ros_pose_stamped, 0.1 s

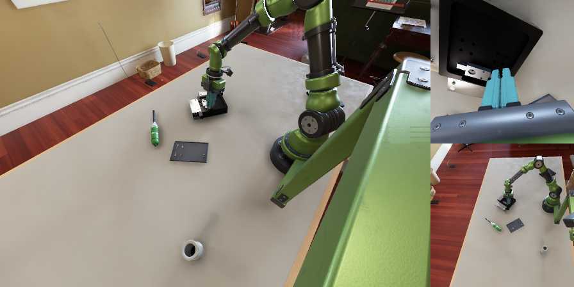R 419 18 68, 2 20 -98, -100 -1 -2, 5. Camera 28 444 537, 38 -45 -81, -76 -65 0
pose: {position: {x: 0.4190, y: 0.0176, z: 0.0680}, orientation: {x: -0.707, y: 0.700, z: 0.064, w: 0.075}}
gripper: {position: 0.0052}

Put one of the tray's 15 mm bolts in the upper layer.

pose: {position: {x: 0.4190, y: 0.0176, z: 0.0650}, orientation: {x: -0.707, y: 0.700, z: 0.064, w: 0.076}}
gripper: {position: 0.0002}
